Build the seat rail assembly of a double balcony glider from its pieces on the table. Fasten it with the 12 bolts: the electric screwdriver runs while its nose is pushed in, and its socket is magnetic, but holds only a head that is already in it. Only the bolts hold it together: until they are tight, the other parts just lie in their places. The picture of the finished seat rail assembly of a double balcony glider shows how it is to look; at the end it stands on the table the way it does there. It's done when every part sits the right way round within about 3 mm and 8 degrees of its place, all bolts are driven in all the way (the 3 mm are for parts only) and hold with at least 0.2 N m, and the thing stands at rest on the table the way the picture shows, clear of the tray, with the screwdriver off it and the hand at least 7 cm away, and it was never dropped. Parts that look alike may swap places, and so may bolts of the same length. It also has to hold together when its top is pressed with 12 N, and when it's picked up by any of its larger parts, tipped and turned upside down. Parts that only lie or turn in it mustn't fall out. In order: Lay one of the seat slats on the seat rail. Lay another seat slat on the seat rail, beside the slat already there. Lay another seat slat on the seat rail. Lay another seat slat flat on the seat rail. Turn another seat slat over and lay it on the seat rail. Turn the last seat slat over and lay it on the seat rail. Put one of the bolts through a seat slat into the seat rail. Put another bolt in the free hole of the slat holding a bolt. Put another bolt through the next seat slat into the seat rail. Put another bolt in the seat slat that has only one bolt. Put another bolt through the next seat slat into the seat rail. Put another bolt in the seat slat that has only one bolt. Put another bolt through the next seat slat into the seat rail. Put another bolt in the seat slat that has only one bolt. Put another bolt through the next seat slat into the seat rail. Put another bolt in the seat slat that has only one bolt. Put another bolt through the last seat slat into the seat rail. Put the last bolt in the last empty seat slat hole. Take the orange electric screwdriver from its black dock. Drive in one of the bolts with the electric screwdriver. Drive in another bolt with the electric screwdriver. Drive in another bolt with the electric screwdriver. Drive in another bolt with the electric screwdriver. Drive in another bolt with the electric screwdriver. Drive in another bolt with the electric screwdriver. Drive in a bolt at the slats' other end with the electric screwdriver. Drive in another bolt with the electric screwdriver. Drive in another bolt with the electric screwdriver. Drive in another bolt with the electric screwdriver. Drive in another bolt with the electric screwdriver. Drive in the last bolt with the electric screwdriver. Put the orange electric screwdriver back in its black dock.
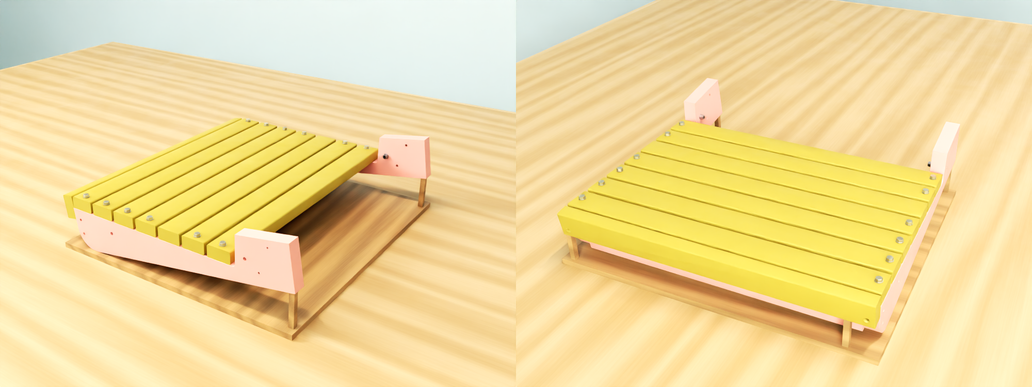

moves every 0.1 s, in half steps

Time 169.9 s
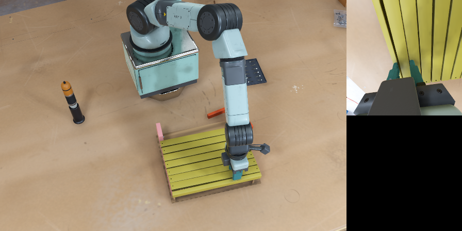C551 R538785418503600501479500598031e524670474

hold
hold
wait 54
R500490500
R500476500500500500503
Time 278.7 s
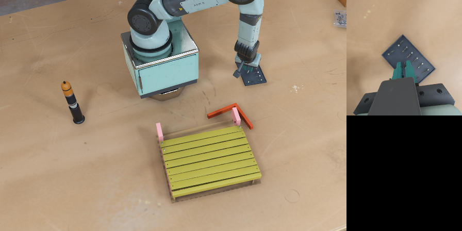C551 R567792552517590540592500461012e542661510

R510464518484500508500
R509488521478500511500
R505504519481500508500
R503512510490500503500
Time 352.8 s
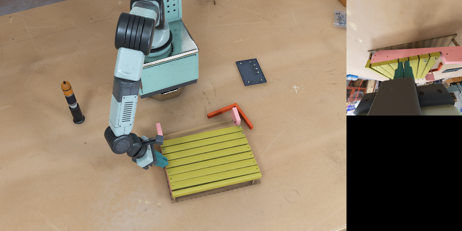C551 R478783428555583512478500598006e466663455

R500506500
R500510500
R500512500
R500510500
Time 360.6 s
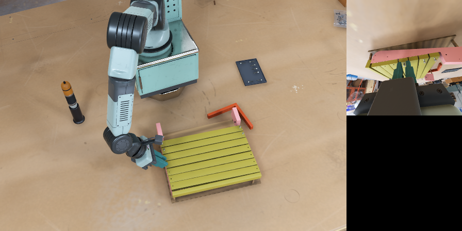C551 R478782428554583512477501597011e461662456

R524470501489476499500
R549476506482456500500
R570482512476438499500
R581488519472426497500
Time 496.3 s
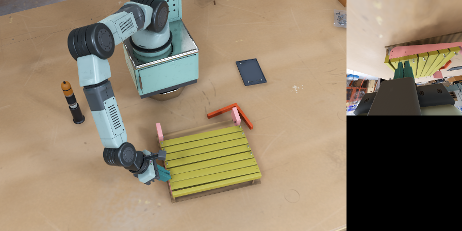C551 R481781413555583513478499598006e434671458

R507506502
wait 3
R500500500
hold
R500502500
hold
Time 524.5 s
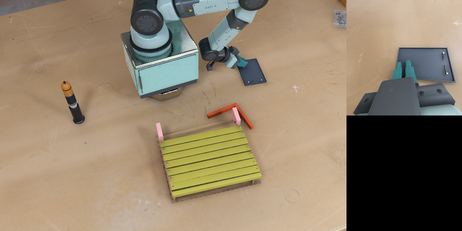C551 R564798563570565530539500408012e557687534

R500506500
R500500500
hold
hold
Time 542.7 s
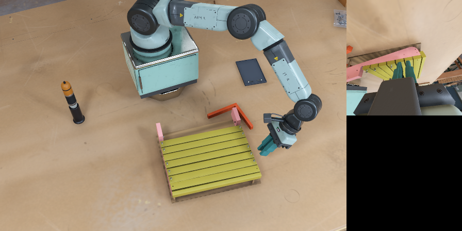C551 R563779436450585485522496403011e548686498

R541494585491500479500
R541498591492500478500
R540502596492500475500
R533504597494500477500
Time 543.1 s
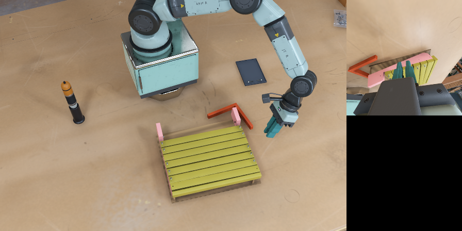C551 R571779455464591479521486403011e549673513

R530502600495500475500
R527502602498500476500
R521500602500500474500
R519502601501500476500
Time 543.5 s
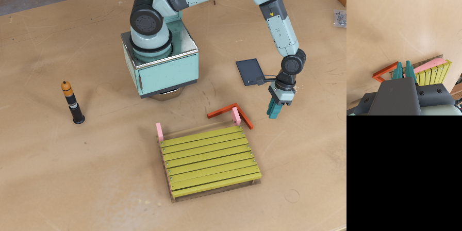C551 R577779476482596477518480404011e547663526

R517502603504502476500
R511504605505502475500
R504504603508502475500
R500506601509502477500
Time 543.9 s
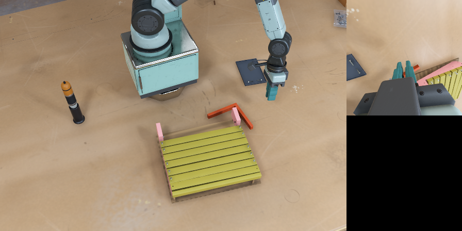C551 R579780498499598481513481403011e543654536

R499510602511502475500
R494514603514500476500
R489512597516500479500
R485512592516502482500
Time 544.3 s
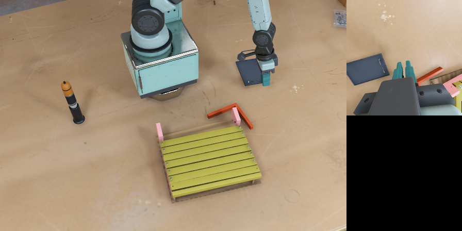C551 R578782520516598490510488401011e539649537

R482518585516502484500
R482522569514500486500
R485524551512500490500
R490520532509500495500
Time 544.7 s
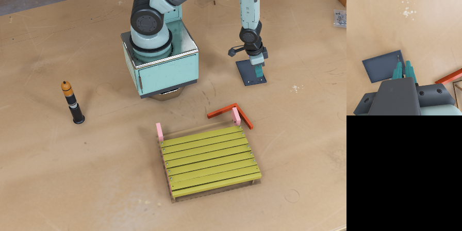C551 R574786535526597499508497400011e540651533

R494518521507500496500
R496514511
hold
hold
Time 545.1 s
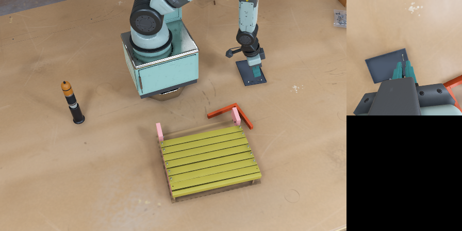C551 R573789538527596502508500400011e541653530

hold
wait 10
R497502500500500497500
R492508499501500492500
R486514499501498486500
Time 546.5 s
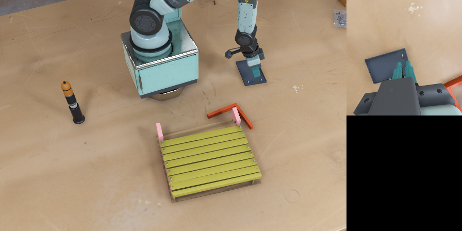C551 R573790537530595502508500400011e542654528

R480518498502498480500
R480520498502498480500
R485522497503498485500
R490522498502498490500
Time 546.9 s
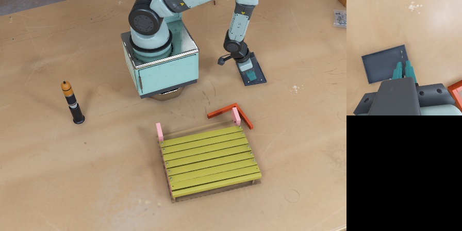C551 R569794537541591504509500400011e545661519

R496518501499500496500
R500510500
hold
hold
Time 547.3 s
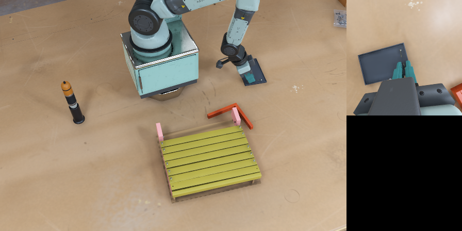C551 R568797537543590504509500400011e546664519

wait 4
R498502501
R498506501
R498508501
R500506500
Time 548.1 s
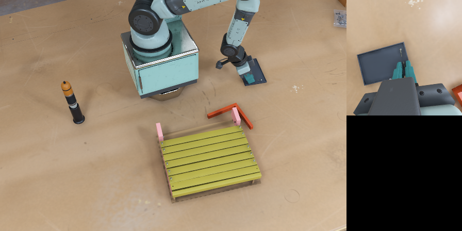C551 R568798537543590504509500400011e547665519

hold
R500500503
R499500506
R498500507
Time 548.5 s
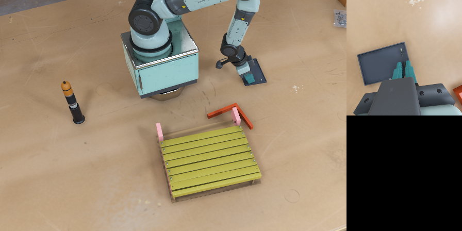C551 R568798538543590504509500400011e547665519

R498500507
hold
R501500502
R500502500
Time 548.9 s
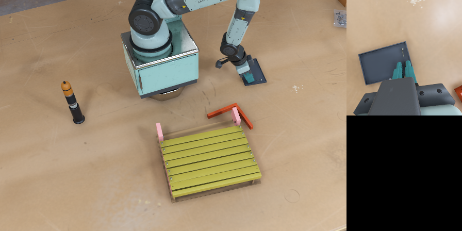C551 R568798538543590504509500400011e547665520

R500504500
R500506500
R502506499
R500506500
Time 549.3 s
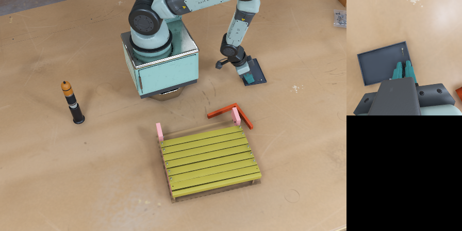C551 R568799538543590504509500400011e548666520

R500506500
R500500500
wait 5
R500500500500500500497
hold
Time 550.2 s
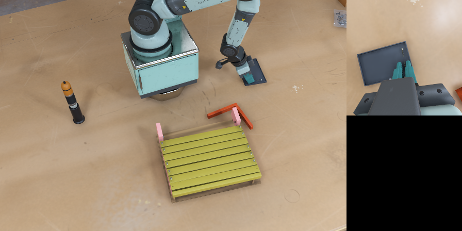C551 R568799538543590504509500400011e548666520

hold
hold
R500500500500500500497
hold
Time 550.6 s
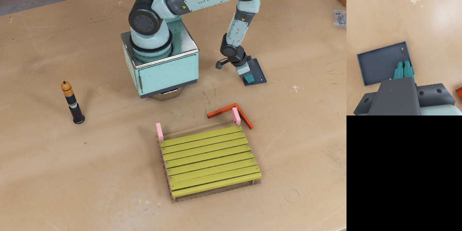C551 R568799538543590504509500400006e548666520

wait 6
R500498500
R500490500
R501484502
R503486503500506500500
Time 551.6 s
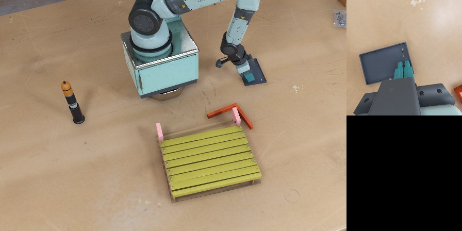C551 R568797538543590504509500400006e547665520

R504492505502512499500
R504496507502522499500
R501498507500526500500
R501502504500518500500
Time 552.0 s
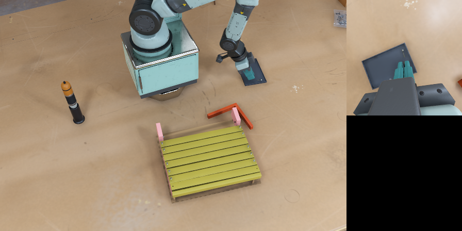C551 R568796540544590497494500400006e547663524

R500506500500508500500
hold
hold
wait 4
R501504502
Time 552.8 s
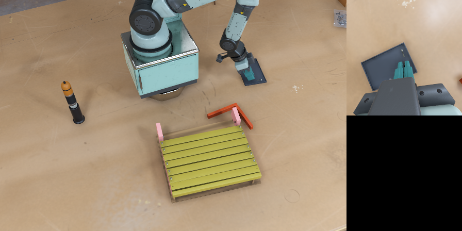C551 R568797540544590497492500400006e548664525

R501508502
R500510500
R500508500
R500506500
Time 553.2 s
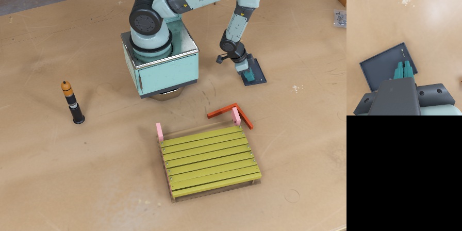C551 R569799540544590497492500400006e549666525

R500502500500502500506
hold
R500500500500500500500
hold
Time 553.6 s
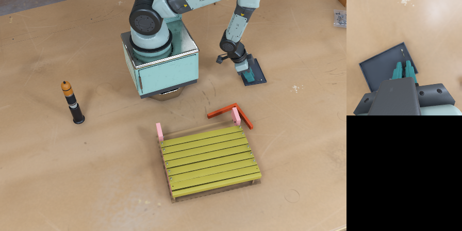C551 R569799540544590496491500400012e549666525

hold
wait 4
Re500498510
hold
hold
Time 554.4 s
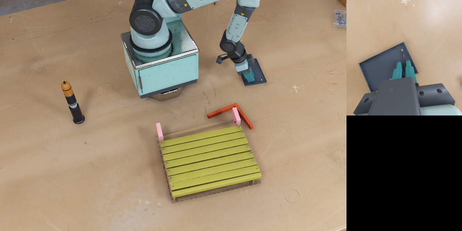C551 R569799540544590497492500400012e549666527

hold
R500492500
R500480503
R501466504
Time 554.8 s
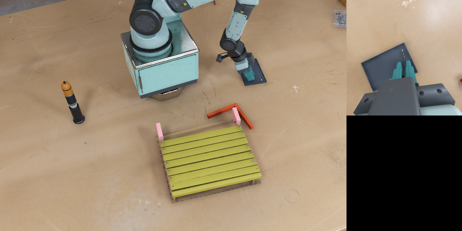C551 R569796540544590497492500400012e548664527

R503456503500500503500
R509458498501500507500
R513466497501500514500
R519482498501500520500
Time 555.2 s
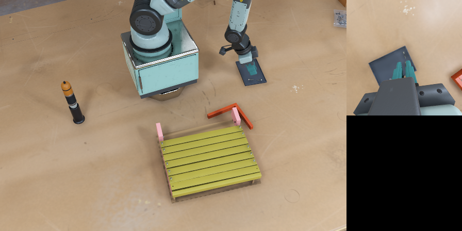C551 R571788540537593497492500400012e542654529

R522496498502500522500
R517508499503500516500
R507512499501500507500
R502510499500500503500
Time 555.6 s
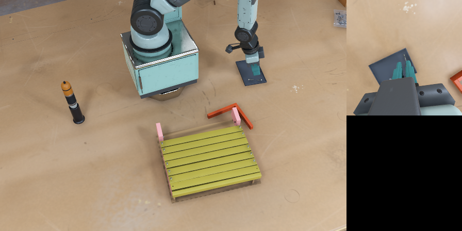C551 R573790540528596498492500400012e542653534

hold
hold
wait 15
R497502500499500496500
R496504501499500486500
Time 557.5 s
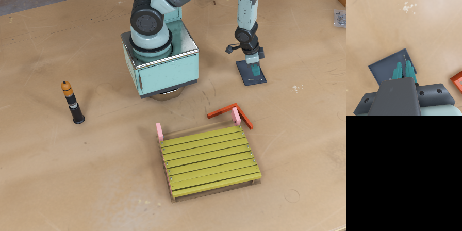C551 R573790540529596498492500400012e542654533

R494506499499498477500
R492506499497498471500
R490506500497500468500
R488506502499500467500
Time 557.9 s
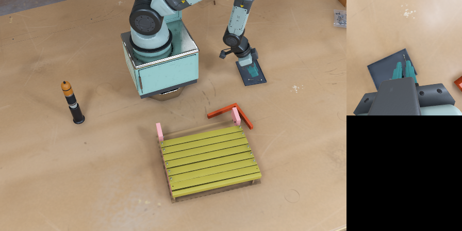C551 R572791540547588496492500400012e545659526

R490506500498498466500
R493504501496498467500
R490504500497500468500
R490504500499500470500
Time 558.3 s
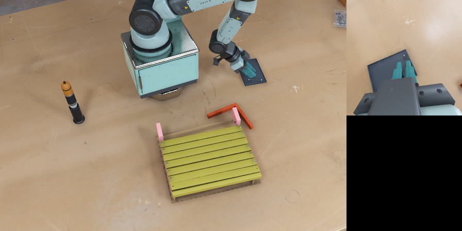C551 R569792540566575496493500400012e551672524

R493508501498500476500
R494512499498500481500
R497514500498500488500
R500514500
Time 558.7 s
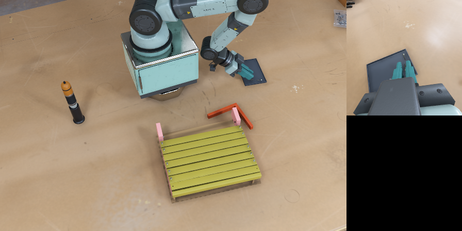C551 R568794540576565495493500400012e555683524

R500510500
hold
hold
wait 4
R500504500
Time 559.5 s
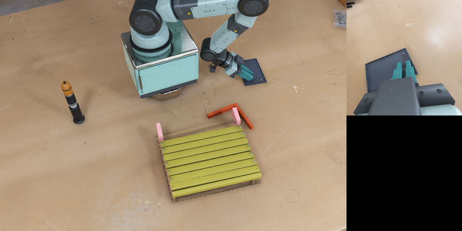C551 R568796540576564495493500400012e555685525

R502506499
R502508499
R500508500
R500508500
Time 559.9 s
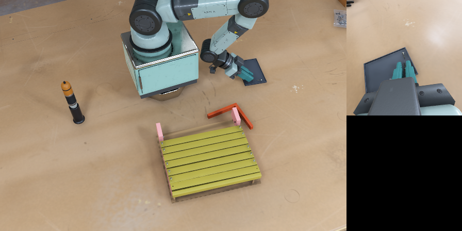C551 R568797540576565495493500400012e556687524

R500506500
R500504500
R500504500
R500500500
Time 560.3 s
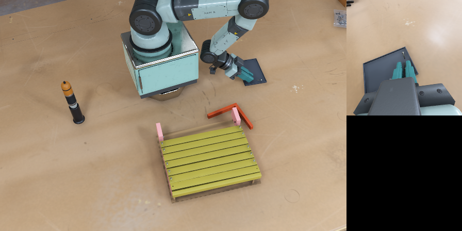C551 R568798540576564495493500400012e556688525

hold
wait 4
R500500500500500500497
hold
hold
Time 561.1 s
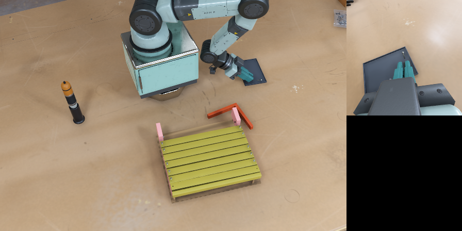C551 R568798540576564495493500400008e556688524

R500500500500500500497
hold
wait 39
R500494500
R499480498
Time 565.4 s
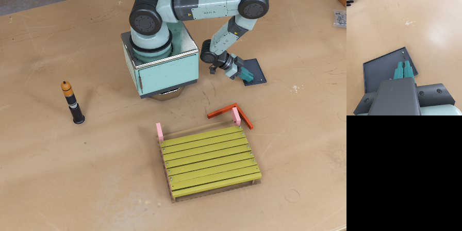C551 R568798540576564495493500400006e556687524

R500464490501502502500
R503448479505508503500
R508440465512516505500
R511444444518524509500
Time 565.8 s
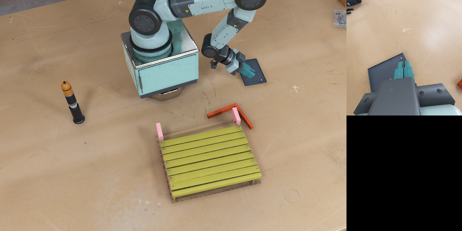C551 R569788535574567493487504401006e551674520

R513456425522530511500
R512466410526536512500
R507470398529540513500
R501476398530540511500
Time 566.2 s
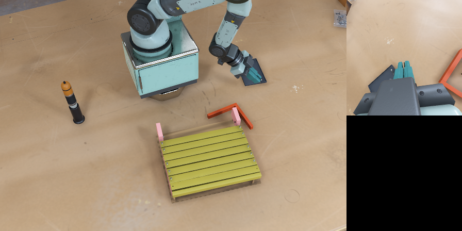C551 R571780518566574488462519410006e538657505

R496480397530542511500
R489484398530542511500
R481488402529540510500
R477492400529542507500
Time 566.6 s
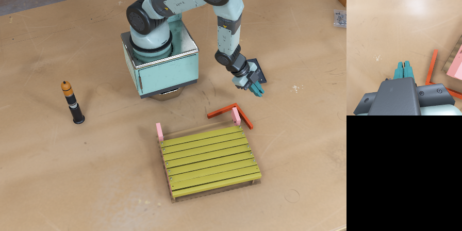C551 R569776496556582487435533432006e522649490

R474494405529542507500
R470494403529540507500
R464494403528540506500
R457498406529542504500
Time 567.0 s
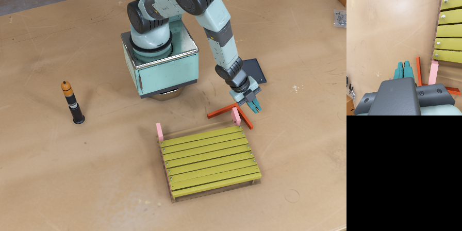C551 R563775475548587489417541462006e506647478

R449498410529542504500
R449494415528540503500
R446492415528540503500
R445494421525540502500
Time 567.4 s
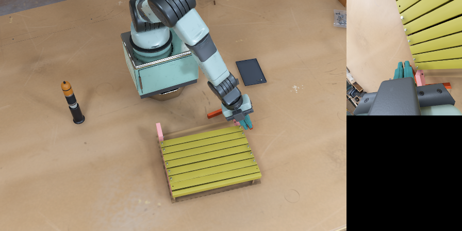C551 R552774457543590494410543498006e489649468

R440494417527540501500
R435498421527540501500
R432500427527538501500
R429500429526538500500
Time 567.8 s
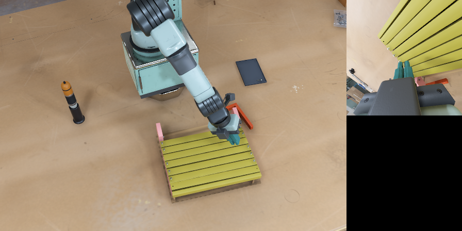C551 R539773440541591500414539533006e476651463

R423498429526540500500
R419498437526538500500
R415500441524538498500
R415504441524538498500
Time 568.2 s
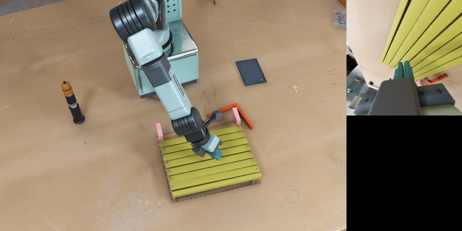C551 R521773426543590505428530563006e464655460

R419506442526536497500
R417506446525536495500
R411506452523536497500
R409510458523536497500
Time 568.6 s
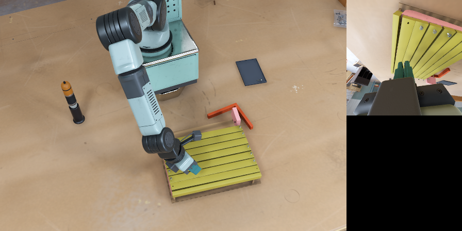C551 R503774414547588510449518584006e455661457

R411514464523534497500
R418514469522530495500
R430512475517526496500
R445512480513522497500
